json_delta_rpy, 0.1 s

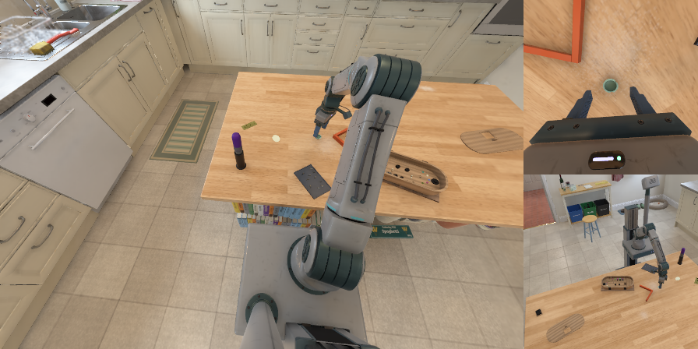R 651 -74 54, 0 0 -100, -80 60 0, 70. Base. Head 5 58. Camera -8 156 667, 53 5 -85, 9 -100 0

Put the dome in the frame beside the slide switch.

{"arm": {"position": {"x": -0.5, "y": -0.5, "z": -1.5}, "rotation": {"roll": 0.0, "pitch": 0.0, "yaw": 2.1}, "grip": 0.62}}
